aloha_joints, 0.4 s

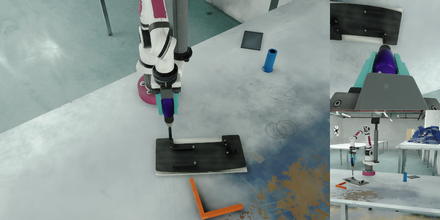R joints -23 4 121 -18 64 -8, 276 117 206, 0 0 -100, 23 -97 0, 37. Camera 812 264 857, -63 -18 -76, -21 98 -6
[-0.402, 0.076, 2.108, -0.309, 1.120, -0.134, 0.46]

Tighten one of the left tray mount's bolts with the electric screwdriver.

[-0.387, 0.093, 2.131, -0.284, 1.075, -0.140, 0.00]
